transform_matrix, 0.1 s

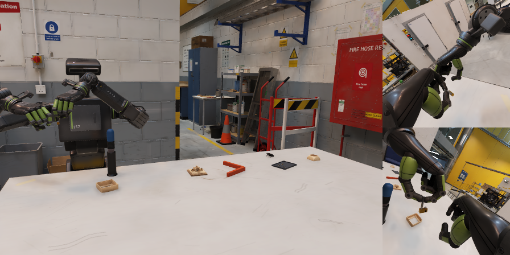R 570 -141 252, 19 46 -86, 65 60 47, 10, tips 17 30 107, 18 65 108, 6 44 74, -10 40 66, -21 39 60. L 511 -96 277, 19 -27 -94, -79 52 -31, 0, tips 17 -40 106, 19 -55 107, 7 -44 65, -10 -42 58, -22 -41 52. Base. Camera 1750 3 468, -92 35 -19, 35 94 1
right matrix: -0.730 0.655 0.194 0.570 0.657 0.595 0.463 -0.141 0.188 0.466 -0.865 0.252; gripper: 0.010; thumb: 0.017 0.030 0.107; index: 0.018 0.065 0.108; middle: 0.006 0.044 0.074; ring: -0.010 0.040 0.066; little: -0.021 0.039 0.060
left matrix: -0.578 -0.793 0.192 0.511 -0.808 0.524 -0.268 -0.096 0.112 -0.310 -0.944 0.277; gripper: 0.000; thumb: 0.017 -0.040 0.106; index: 0.019 -0.055 0.107; middle: 0.007 -0.044 0.065; ring: -0.010 -0.042 0.058; little: -0.022 -0.041 0.052
base: 0.000 0.000 0.000

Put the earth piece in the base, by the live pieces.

right matrix: -0.730 0.655 0.194 0.570 0.657 0.595 0.463 -0.140 0.188 0.465 -0.865 0.252; gripper: 0.009; thumb: 0.017 0.029 0.107; ring: -0.010 0.040 0.065; little: -0.021 0.039 0.059
left matrix: -0.578 -0.793 0.191 0.512 -0.808 0.524 -0.269 -0.096 0.113 -0.310 -0.944 0.277; thumb: 0.017 -0.042 0.105; index: 0.020 -0.052 0.106; little: -0.021 -0.041 0.053
base: 0.003 0.060 0.000
